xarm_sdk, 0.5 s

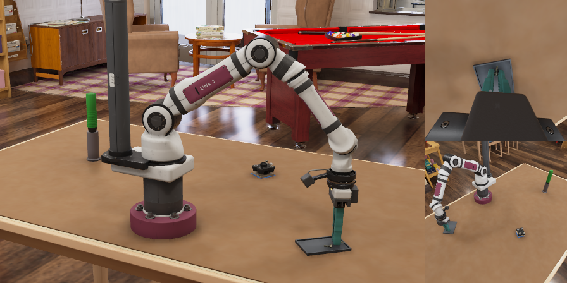R 99 -430 20, 0 0 -100, -89 -45 0, 8. Camera -1351 -843 701, 85 44 -28, 46 -89 1
arm.set_servo_cartesian([98.8, -430.3, 20.3, 179.9, 0.1, -63.3])
arm.set_gripper_position(87)

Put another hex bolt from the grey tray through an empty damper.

arm.set_servo_cartesian([138.1, -391.3, 75.6, 184.6, 7.8, -68.7])
arm.set_gripper_position(3)
